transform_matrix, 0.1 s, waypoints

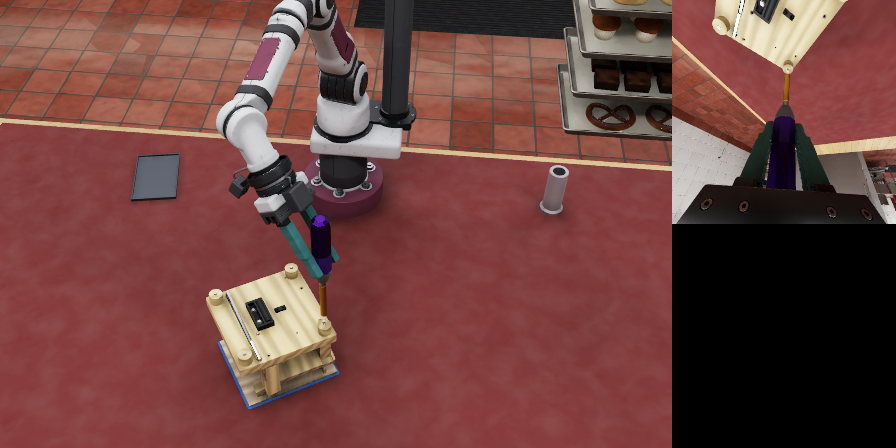R 481 28 291, 28 50 -82, -87 50 0, 29. Camera 1340 169 1224, -71 -10 -70, -13 99 -1
matrix: -0.407 -0.868 0.283 0.481 -0.710 0.496 0.499 0.028 -0.574 0.002 -0.819 0.291; gripper: 0.029

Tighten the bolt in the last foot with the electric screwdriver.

matrix: -0.412 -0.866 0.285 0.481 -0.710 0.501 0.495 0.028 -0.571 0.001 -0.821 0.291; gripper: 0.000
